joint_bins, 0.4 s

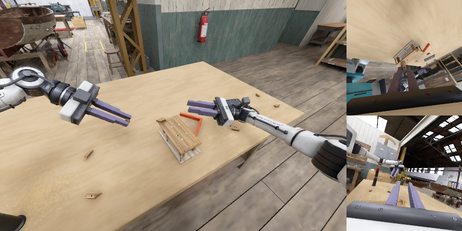R joints 60 36 -77 54 2 79 -119, 548 -89 937, -2 97 23, 99 -1 11, 28. L joints 84 64 -84 97 -44 64 96, 469 155 944, 0 -81 -59, 96 -16 22, 16. Torso joints 283. Base. Camera 153 -3 1258, 73 -2 -68, -3 -100 0

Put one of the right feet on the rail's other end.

124 105 132 106 142 137 139 55 132 85 121 102 148 103 150 21 127 128 128 128
